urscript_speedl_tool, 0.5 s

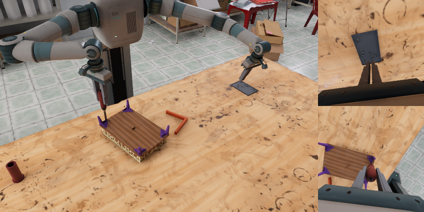R -269 719 969, 1 100 1, -80 0 60, 35. L 530 863 1392, -18 94 29, -86 0 -51, 6. Base. Camera 1684, 0 62 79, 100 0 0

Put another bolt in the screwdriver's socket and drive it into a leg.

speedl(in_tool([0.000, 0.000, 0.005, 0.00, 0.00, 0.00]), a=5) # right
rq_move(255) # right
speedl(in_tool([0.000, 0.000, 0.000, 0.00, 0.00, 0.00]), a=5) # left
rq_move(240) # left
set_base([0.000, 0.000, 0.000])
